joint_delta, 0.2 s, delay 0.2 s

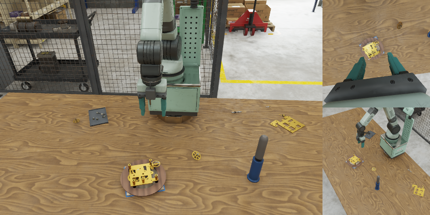R joints 9 17 7 119 -3 44 0, 392 -53 291, 0 0 -100, 0 100 0, 64. Camera 1105 63 806, -82 -10 -57, -10 99 -3

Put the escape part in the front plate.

R383506526548486447653500
